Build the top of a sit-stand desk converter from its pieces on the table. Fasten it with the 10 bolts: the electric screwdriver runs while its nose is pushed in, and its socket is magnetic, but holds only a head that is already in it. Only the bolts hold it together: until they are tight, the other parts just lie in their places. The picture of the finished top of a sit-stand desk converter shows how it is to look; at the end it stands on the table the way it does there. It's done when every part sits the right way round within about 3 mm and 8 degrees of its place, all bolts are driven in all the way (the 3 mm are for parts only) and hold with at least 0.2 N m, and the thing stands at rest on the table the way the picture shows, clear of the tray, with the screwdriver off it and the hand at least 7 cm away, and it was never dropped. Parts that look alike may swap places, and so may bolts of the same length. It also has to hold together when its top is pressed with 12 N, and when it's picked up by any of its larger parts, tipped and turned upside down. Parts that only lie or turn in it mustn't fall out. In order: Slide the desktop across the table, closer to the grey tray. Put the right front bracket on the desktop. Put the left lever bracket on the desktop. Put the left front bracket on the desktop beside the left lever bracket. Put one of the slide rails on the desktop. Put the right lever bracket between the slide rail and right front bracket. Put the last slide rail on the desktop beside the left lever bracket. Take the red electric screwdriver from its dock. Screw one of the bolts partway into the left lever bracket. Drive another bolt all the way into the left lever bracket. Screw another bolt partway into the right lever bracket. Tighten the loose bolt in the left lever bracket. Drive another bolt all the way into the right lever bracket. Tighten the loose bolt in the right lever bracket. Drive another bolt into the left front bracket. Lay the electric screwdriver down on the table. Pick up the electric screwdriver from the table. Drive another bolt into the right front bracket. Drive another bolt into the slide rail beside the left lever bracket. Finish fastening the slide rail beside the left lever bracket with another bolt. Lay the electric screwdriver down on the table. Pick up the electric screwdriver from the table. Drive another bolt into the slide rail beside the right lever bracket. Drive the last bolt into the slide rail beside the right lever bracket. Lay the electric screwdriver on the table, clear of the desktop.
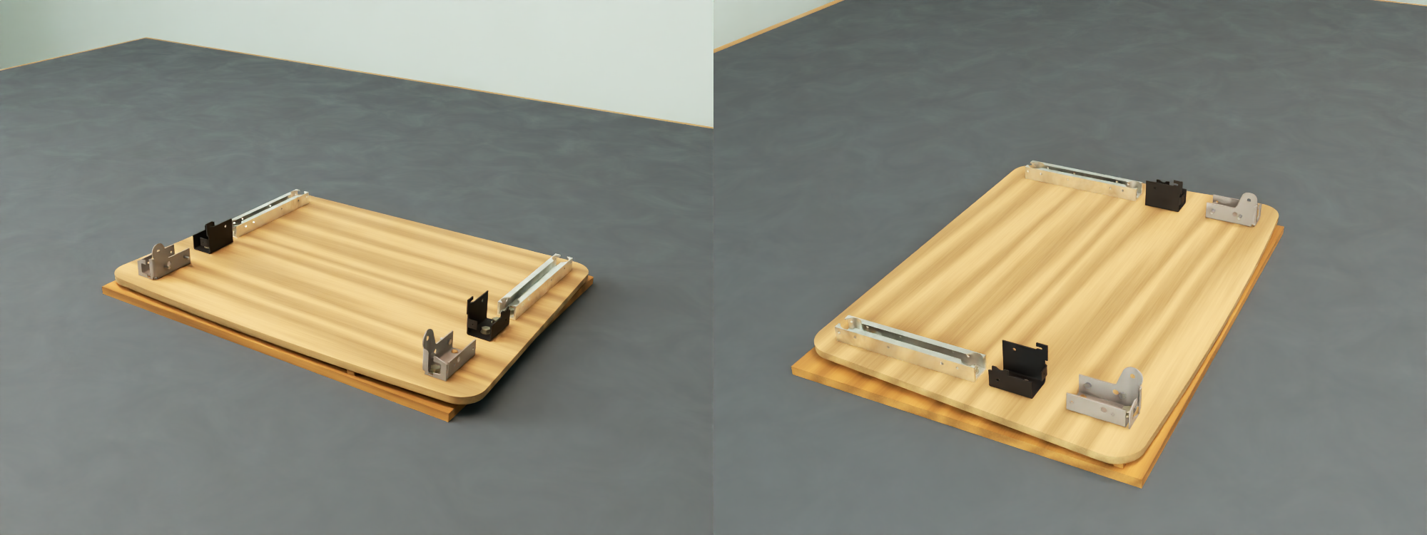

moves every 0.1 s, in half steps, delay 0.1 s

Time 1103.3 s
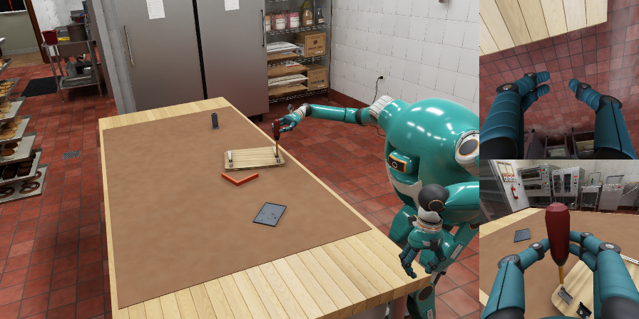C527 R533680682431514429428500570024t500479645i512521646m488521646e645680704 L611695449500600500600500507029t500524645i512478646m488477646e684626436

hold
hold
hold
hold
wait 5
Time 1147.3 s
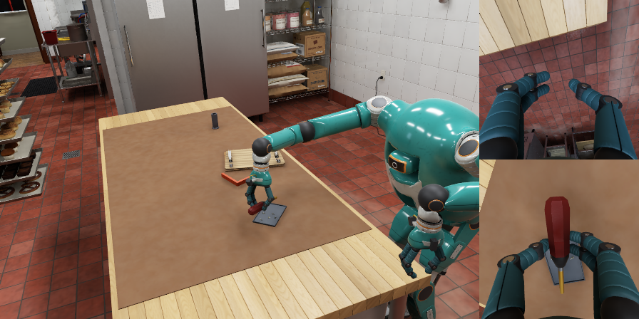C527 R502704549490597480419503558024t500479645i512521646m488521646e556659617 L611695449500600500600500507029t500524645i512478646m488477646e684626436

R471490410489498509500
R478508434490498507500
R489534466
R496544490m500482494
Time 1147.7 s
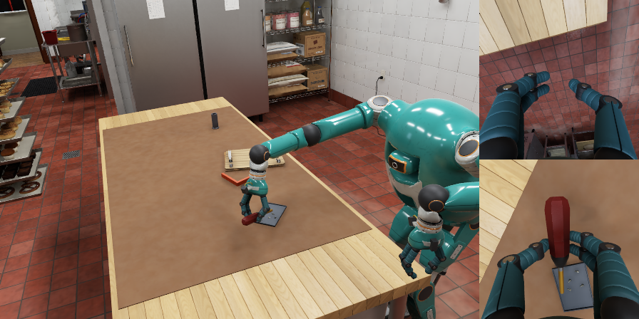C527 R497707535486595474419504558024t500479645i512521646m488521646e559657602 L611695449500600500600500507029t500524645i512478646m488477646e684626436

R499534499
R500518500
R501506501
hold
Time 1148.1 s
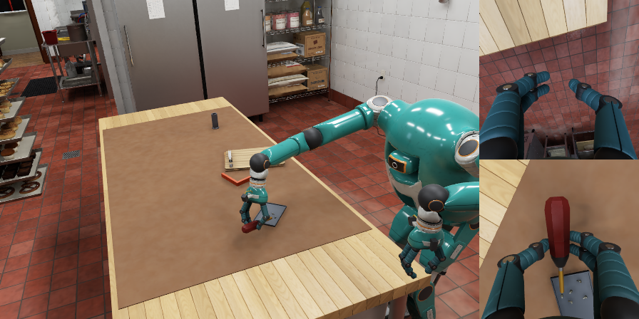C527 R497712534485595473418503558024t500479645i512521646m488521647e560659602 L611695449500600500600500507029t500524645i512478646m488477646e684626437

hold
hold
hold
hold
R500498500m500481493
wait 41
R503500503
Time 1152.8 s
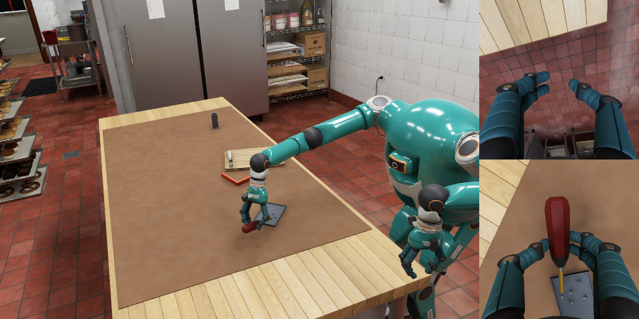C527 R497712535485595473418503558024t500479645i512521646m488521647e560659602 L611695449500600500600500507029t500524645i512478646m488477646e684626437

R506504508
R509508514
R511508517e493510533
R511510517
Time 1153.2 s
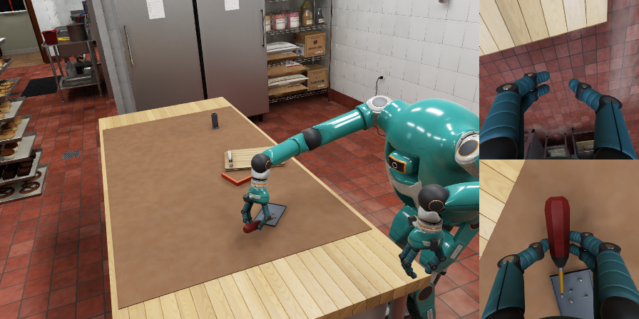C527 R499714537485595473418503558024t500479645i512521646m488521647e559662607 L611695449500600500600500507029t500524645i512478646m488477646e684626437

R513514515
R514510514
R514502517
R514498520
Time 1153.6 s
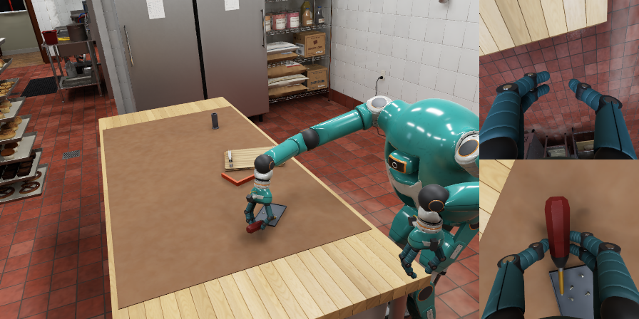C527 R502716540485595473418503558024t500479645i512521646m488520647e558665613 L611695449500600500600500507029t500524645i512478646m488477646e684626437

R514498520
R514498520
R516498521
R516500518
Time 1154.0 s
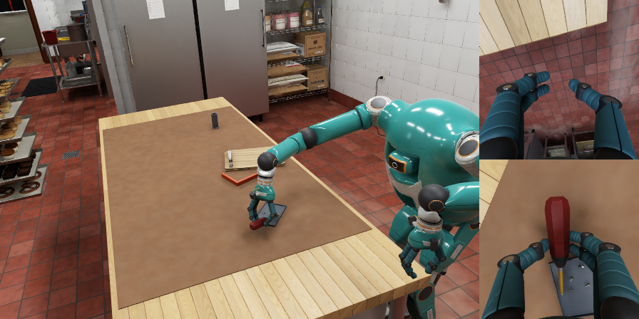C527 R505716545485595474418503558024t500479645i512521646m488520647e558667620 L611695449500600500600500507029t500524645i512478646m488477646e684626437

R511500514
R509500511
R506496508
hold
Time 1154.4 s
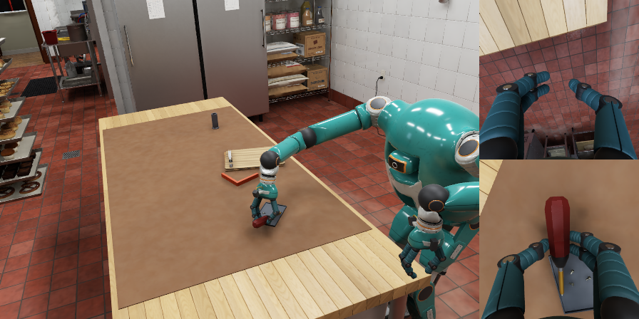C527 R507716548485595474418503558024t500479645i512521646m488520647e558668624 L611695449500600500600500507029t500524645i512478646m488477646e684626437

hold
R499500496
R496500493
R489498497500506500500
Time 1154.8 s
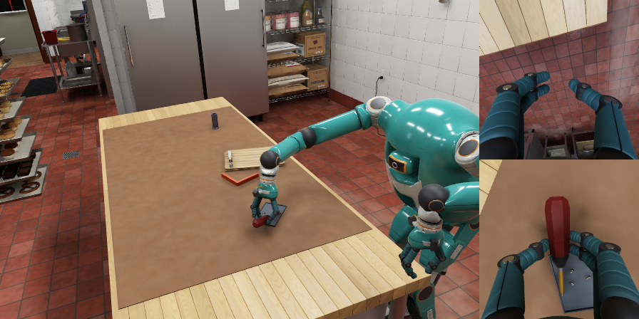C527 R507716547485595473418504558024t500479645i512521646m488520647e558668623 L611695449500600500600500507029t500524645i512478646m488477646e684626437

R483498503500514500500
R482498504500518500500
R479498504500518500500
R482498504499516501500
